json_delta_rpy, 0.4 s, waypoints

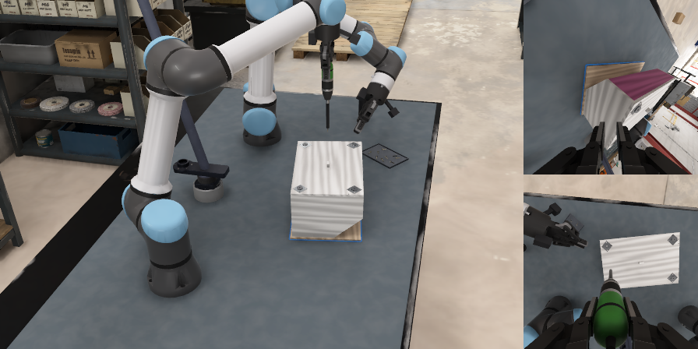R 379 122 423, 0 0 -100, 8 -100 0, 35. L 464 244 180, -30 -74 -60, 38 -67 64, 16. Camera 736 -1582 1143, -28 80 -53, 95 29 -6

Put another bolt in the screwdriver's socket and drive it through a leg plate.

{"right": {"position": {"x": -51.3, "y": 16.7, "z": -29.5}, "rotation": {"roll": -0.1, "pitch": 0.0, "yaw": -20.9}, "grip": 0.29}, "left": {"position": {"x": 19.6, "y": 48.8, "z": -30.0}, "rotation": {"roll": 15.3, "pitch": -23.3, "yaw": -27.1}, "grip": 0.14}}
